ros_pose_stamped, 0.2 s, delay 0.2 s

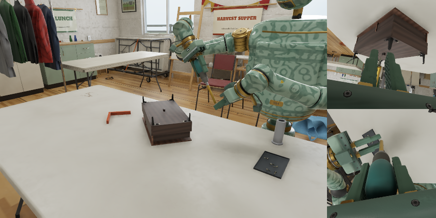R 476 -233 325, 10 56 -82, -23 -79 -57, 34. L 494 -136 200, -12 -72 -68, 99 -17 0, 13. Base. Camera 1269 240 515, -70 -61 -36, -65 76 -1
right_pose: {position: {x: 0.4757, y: -0.2334, z: 0.3248}, orientation: {x: -0.945, y: 0.128, z: -0.013, w: 0.299}}
right_gripper: {position: 0.0341}
left_pose: {position: {x: 0.4944, y: -0.1356, z: 0.2003}, orientation: {x: 0.701, y: 0.591, z: -0.304, w: 0.257}}
left_gripper: {position: 0.0126}
base: {forward: 0.0000, left: 0.0000, turn_left: 0.000}

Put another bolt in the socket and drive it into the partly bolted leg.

right_pose: {position: {x: 0.4772, y: -0.2458, z: 0.3322}, orientation: {x: -0.956, y: 0.129, z: -0.013, w: 0.264}}
right_gripper: {position: 0.0000}
left_pose: {position: {x: 0.4986, y: -0.1040, z: 0.2122}, orientation: {x: 0.725, y: 0.574, z: -0.281, w: 0.257}}
left_gripper: {position: 0.0096}
base: {forward: 0.0000, left: 0.0001, turn_left: 0.000}
